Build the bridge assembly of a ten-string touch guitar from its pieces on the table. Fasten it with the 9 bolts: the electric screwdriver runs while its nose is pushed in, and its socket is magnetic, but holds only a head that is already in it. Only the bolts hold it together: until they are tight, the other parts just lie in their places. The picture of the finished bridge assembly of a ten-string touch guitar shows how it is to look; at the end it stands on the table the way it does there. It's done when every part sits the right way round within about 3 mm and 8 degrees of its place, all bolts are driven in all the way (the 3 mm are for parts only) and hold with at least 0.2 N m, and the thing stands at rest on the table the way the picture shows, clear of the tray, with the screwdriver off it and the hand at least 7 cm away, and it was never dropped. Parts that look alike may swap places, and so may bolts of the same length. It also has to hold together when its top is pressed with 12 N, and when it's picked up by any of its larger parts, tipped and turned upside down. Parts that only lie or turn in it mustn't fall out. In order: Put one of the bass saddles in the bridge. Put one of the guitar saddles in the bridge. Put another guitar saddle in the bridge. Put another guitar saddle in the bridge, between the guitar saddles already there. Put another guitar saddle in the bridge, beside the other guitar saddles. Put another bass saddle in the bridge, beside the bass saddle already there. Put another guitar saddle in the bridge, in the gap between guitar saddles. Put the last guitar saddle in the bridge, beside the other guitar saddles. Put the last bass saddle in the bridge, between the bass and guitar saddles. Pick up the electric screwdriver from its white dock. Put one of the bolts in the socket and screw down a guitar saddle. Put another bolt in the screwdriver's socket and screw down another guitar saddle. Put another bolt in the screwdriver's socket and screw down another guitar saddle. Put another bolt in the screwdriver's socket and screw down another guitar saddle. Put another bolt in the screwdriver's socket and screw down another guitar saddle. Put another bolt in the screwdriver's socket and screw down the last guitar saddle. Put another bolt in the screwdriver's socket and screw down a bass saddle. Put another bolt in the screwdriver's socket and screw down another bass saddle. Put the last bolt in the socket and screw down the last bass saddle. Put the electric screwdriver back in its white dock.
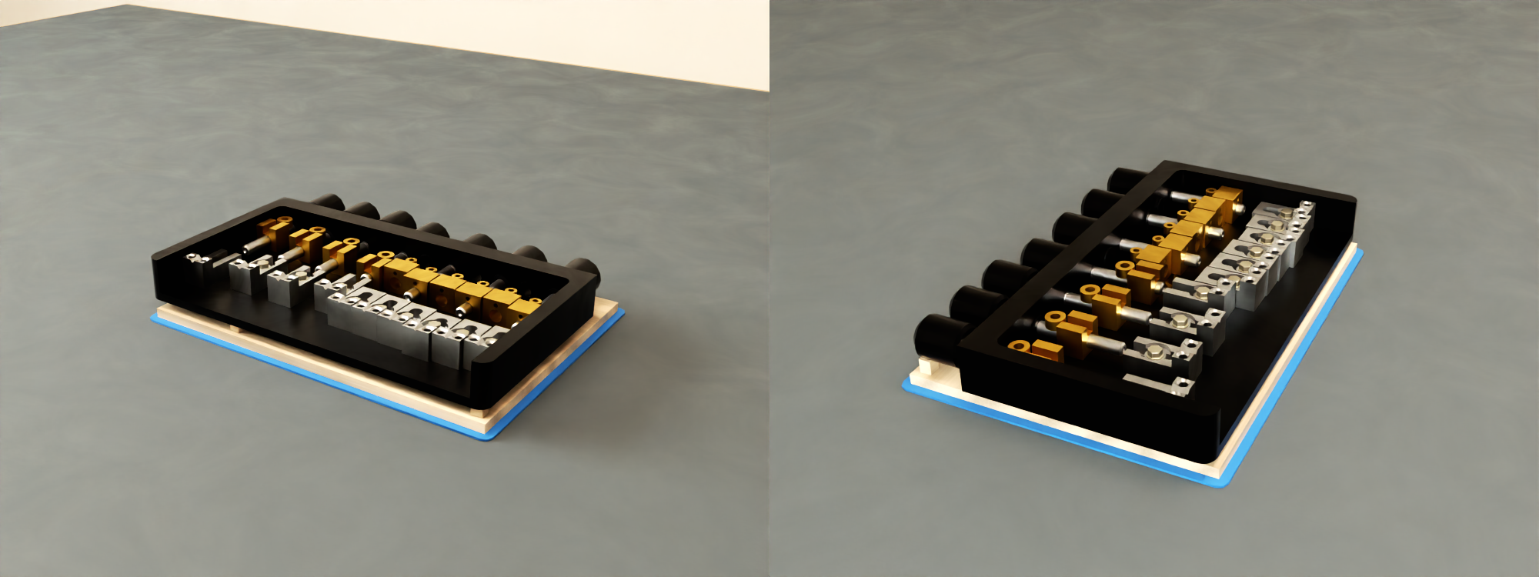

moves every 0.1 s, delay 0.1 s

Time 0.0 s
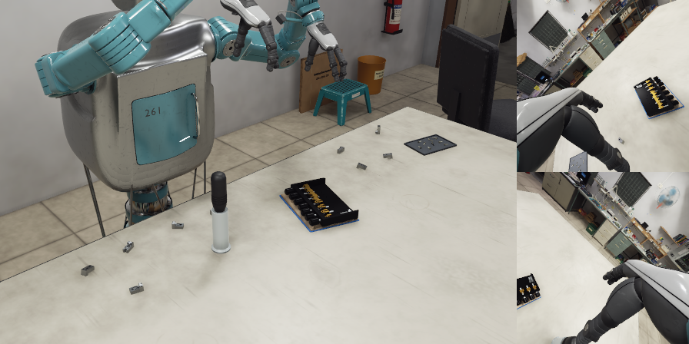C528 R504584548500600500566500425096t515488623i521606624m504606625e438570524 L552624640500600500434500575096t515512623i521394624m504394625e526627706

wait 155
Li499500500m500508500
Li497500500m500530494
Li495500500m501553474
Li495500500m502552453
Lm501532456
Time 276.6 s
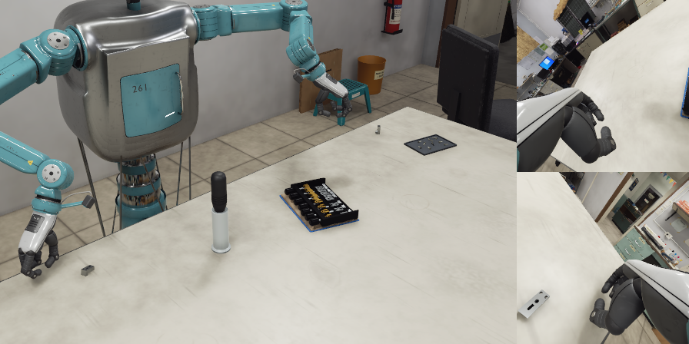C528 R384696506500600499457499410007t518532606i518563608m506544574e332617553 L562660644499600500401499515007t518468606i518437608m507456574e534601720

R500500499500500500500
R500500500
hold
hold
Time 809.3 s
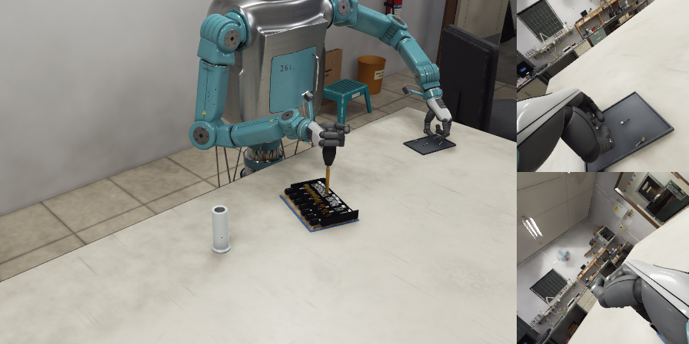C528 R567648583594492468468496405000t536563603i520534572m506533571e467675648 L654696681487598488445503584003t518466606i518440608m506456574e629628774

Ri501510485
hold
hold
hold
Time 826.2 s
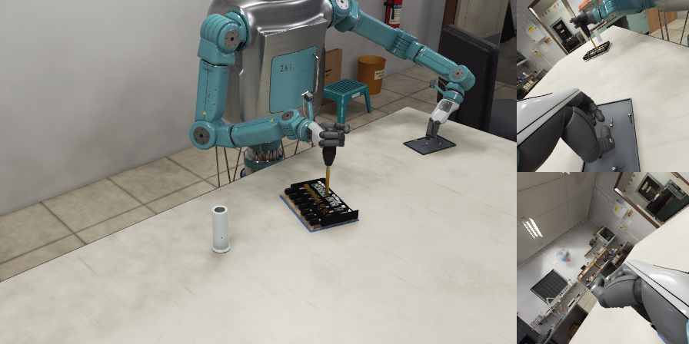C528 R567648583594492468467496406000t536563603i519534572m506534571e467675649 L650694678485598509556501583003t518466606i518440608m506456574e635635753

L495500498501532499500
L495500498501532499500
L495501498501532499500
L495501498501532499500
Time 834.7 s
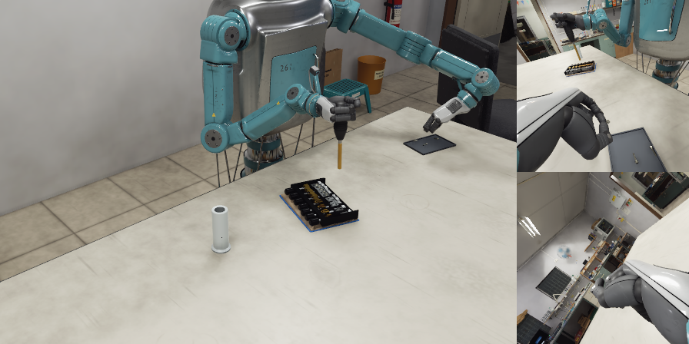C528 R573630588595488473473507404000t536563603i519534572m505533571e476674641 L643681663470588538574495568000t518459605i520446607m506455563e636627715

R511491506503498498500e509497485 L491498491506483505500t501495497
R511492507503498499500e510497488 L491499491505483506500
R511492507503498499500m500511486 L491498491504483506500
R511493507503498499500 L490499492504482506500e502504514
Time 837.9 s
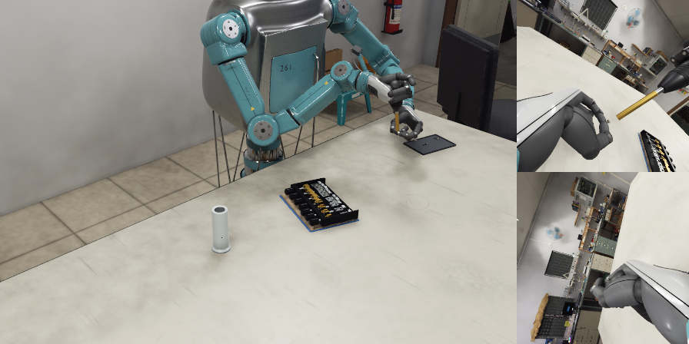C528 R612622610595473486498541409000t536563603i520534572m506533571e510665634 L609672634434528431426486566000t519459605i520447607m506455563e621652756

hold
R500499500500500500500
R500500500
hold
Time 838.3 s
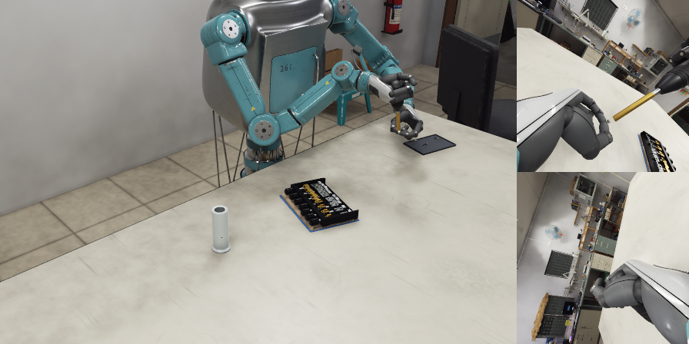C528 R613622610595472486499542409000t536563603i520534572m506533571e510665634 L609672634434528430425486565000t519459605i520447607m506455563e621653756

Ri502510484
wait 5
L500499500
L499498499497501500500
L498496498494502501500
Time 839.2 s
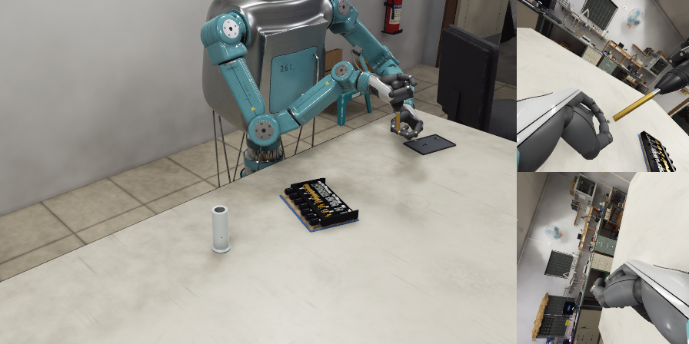C528 R613622610595472486499542409000t536563603i520534572m505533571e510665634 L609672634434528430425486565000t519459605i520447607m506455563e621653756

L498496498491502502500
Rm500511487 L499497498490502502500t501495497
L499498499491501502500
L500499499494501501500
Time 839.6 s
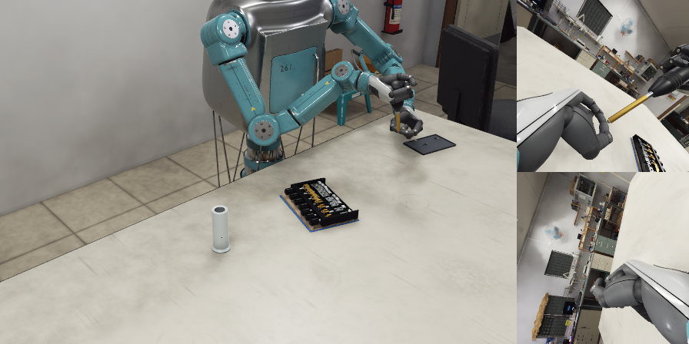C528 R613622610595472486498542409000t536563603i520534572m505533571e510665634 L609670633431519430428492569000t519459605i520447607m506455563e624649755

hold
L500499500499500500500
hold
L499500499
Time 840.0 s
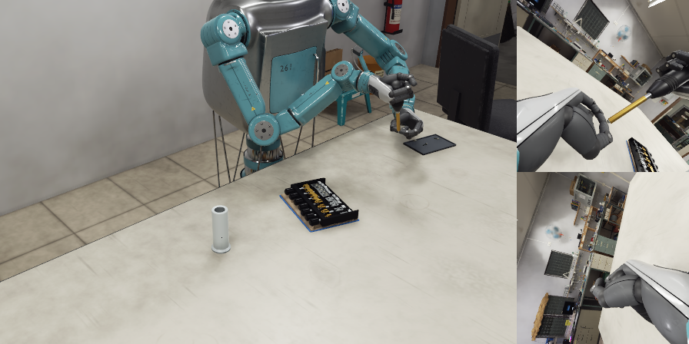C528 R613622610595473486499542409000t536563603i520534572m505534571e510665634 L609669633431514429428495569000t519459605i520447607m506455563e627647754

Rm500511486 L499500498
L499500497
L500500497
hold
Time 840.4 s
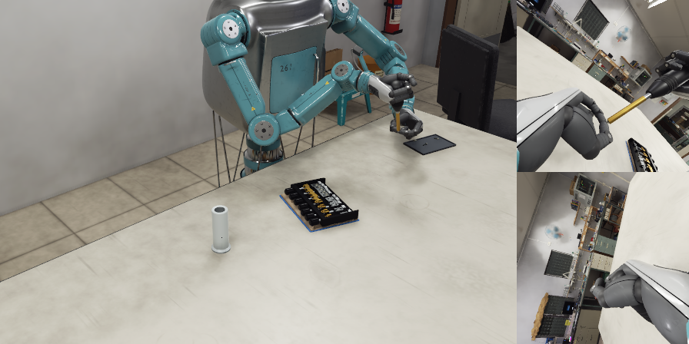C528 R613622610595473486498542409000t536563603i520534572m505534571e510665634 L608669632431514429428495569000t519459605i520447607m506455563e626647753

L500500499
hold
L500499500504500499500
L499498501508499499500
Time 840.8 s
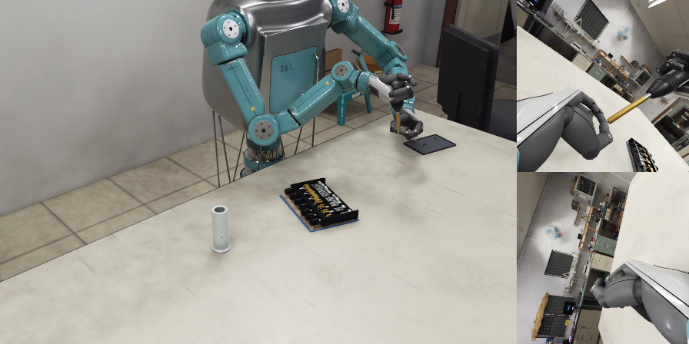C528 R613622610595473486499542409000t536563603i520534572m505534571e510665634 L608670632431514429428495569000t519459605i520447607m506455563e626648753

L499498502510498498500
L500498503511498497500
L500499502507495497500
L500500500501492496500
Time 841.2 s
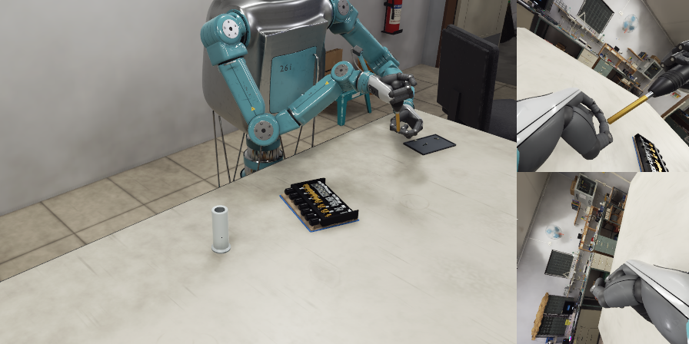C528 R613622610595473486499542409000t536563603i520534572m505534571e510665634 L608669633433526431427488567000t519459605i520447607m506455563e620654755

L499500500498491495500
L499499500497491495500
L499500500497490495500
L499500500497490496500
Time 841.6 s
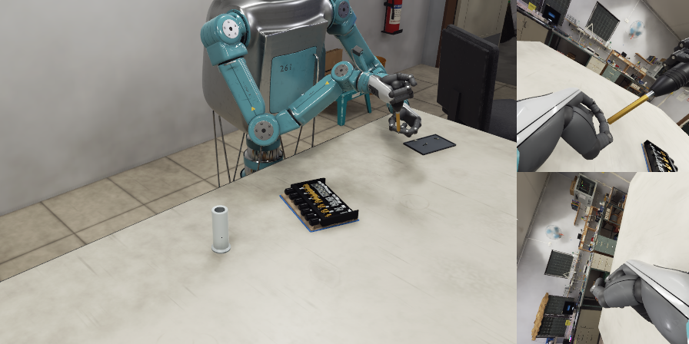C528 R613622610595473486499542409000t536563603i520534572m505534571e510665634 L609669633444529423418493557000t519459605i520447607m506455563e609663755

Rm501510485 L499500500498493497500
hold
L500500500
hold
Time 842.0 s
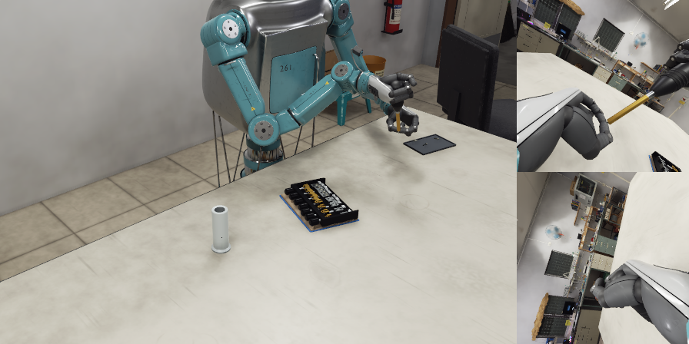C528 R613622610595472486499542409000t536563603i520534572m506533571e510665634 L609669632453530417413499549000t519459605i520447607m506455563e598668755

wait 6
Rm500511486
L500501501
hold
hold
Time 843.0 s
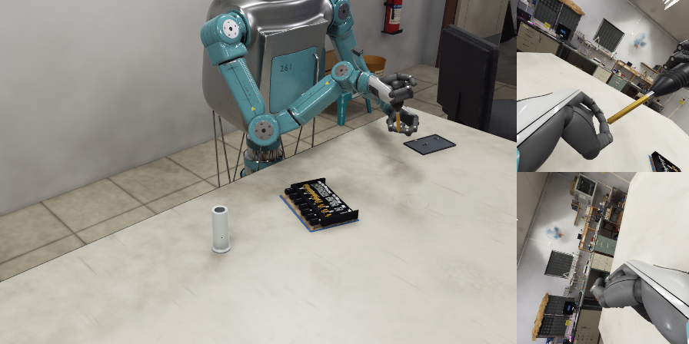C528 R613622610595472486499542409000t536563603i520534572m506533571e510665634 L609669633453529417413499549000t519459605i520447607m506455563e598668755

hold
hold
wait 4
L500500500t500497499i500503498
Lt500499500i500501500
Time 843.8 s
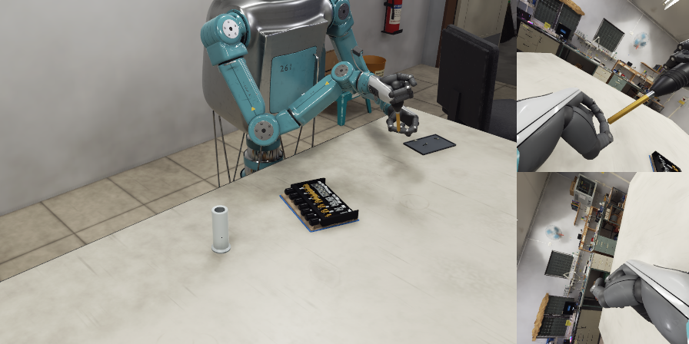C528 R613622610595472486499542409000t536563603i520534572m506533571e510665634 L609670633453530417413499549000t519459605i520447607m506455563e598668755

Lt500501500i500499500
Lt500502500i500498500
Lt500503500i500497500
Lt500505500i500495500m500500502
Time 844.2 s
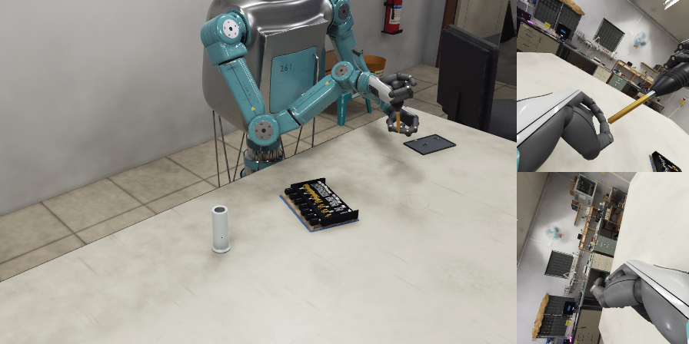C528 R613622610595472486499542409000t536563603i520534572m506533571e510665634 L609670633453530417413499549000t519460606i520446607m506455563e598668755

Lt499504500i499496500m500501506
Lt499503501i499497501m500502507
Lt499502501i499498501m500501508
Lm500500506
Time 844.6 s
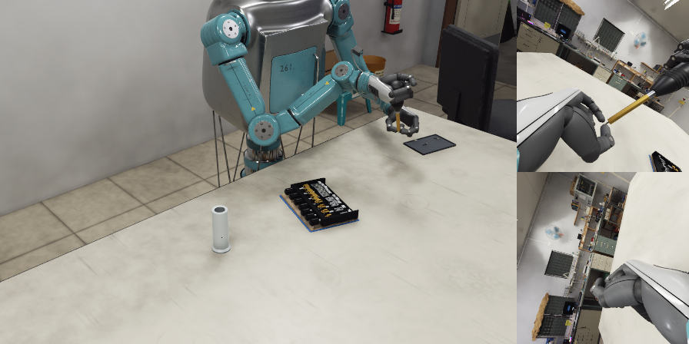C528 R613622610595472486499542409000t536563603i520534572m506533571e510665634 L609670633453530417413499549001t519465606i519441607m506457569e598668755

L500500500
L500501500
L500502501m500500501
Ri502510485 L501503502
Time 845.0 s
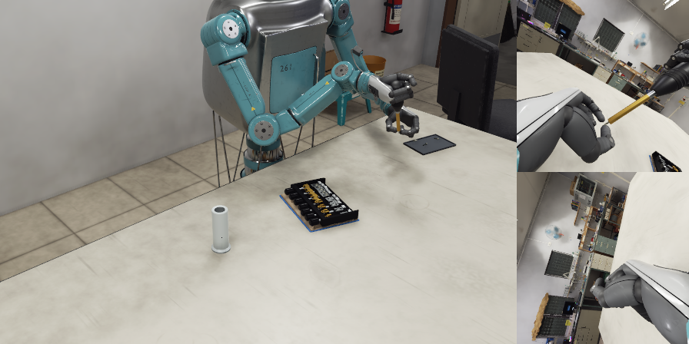C528 R613622610595472486499542409000t536563603i520534572m506533571e510665634 L609670633453529417413499549002t518466606i519440608m506456573e598668755

L501504503
L502506503
L502506503
hold
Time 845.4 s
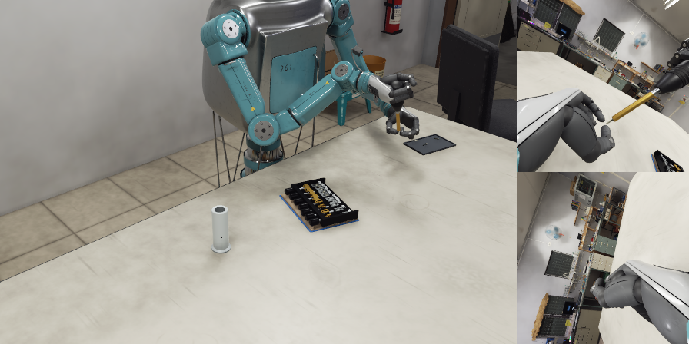C528 R613622610595472486499542409000t536563603i519534572m506533571e510665634 L610672634453529417413499549002t518466606i519440608m506457574e599668756

hold
hold
hold
hold
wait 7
